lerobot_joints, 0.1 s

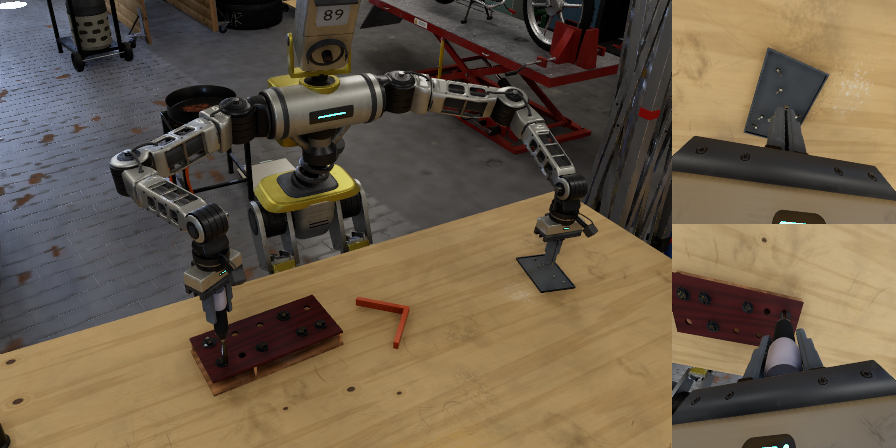R joints 81 68 -78 89 -93 93 -9, 457 -405 953, 1 0 -100, 50 -87 0, 34. L joints 78 65 -100 70 -84 68 -1, 456 466 814, 0 -7 -100, -8 -99 7, 2. Torso joints 409. Base. Camera 1428 -606 1794, -76 36 -55, 42 91 0
{"right_j1.pos": 81.0, "right_j2.pos": 67.6, "right_j3.pos": -78.4, "right_j4.pos": 88.9, "right_j5.pos": -93.4, "right_j6.pos": 92.8, "right_j7.pos": -9.2, "right_grip.pos": 31, "left_j1.pos": 77.6, "left_j2.pos": 65.1, "left_j3.pos": -100.1, "left_j4.pos": 70.4, "left_j5.pos": -83.6, "left_j6.pos": 67.9, "left_j7.pos": -1.2, "left_grip.pos": 2, "t1.pos": 409.4, "forward.pos": 0.0, "left.pos": 0.0, "turn_left.pos": 0.0}

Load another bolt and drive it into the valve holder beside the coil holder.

{"right_j1.pos": 80.5, "right_j2.pos": 67.8, "right_j3.pos": -78.5, "right_j4.pos": 88.8, "right_j5.pos": -93.3, "right_j6.pos": 92.2, "right_j7.pos": -9.5, "right_grip.pos": 0, "left_j1.pos": 77.0, "left_j2.pos": 65.3, "left_j3.pos": -97.6, "left_j4.pos": 75.3, "left_j5.pos": -79.5, "left_j6.pos": 68.5, "left_j7.pos": -5.9, "left_grip.pos": 0, "t1.pos": 409.0, "forward.pos": -0.2, "left.pos": 0.0, "turn_left.pos": 0.0}
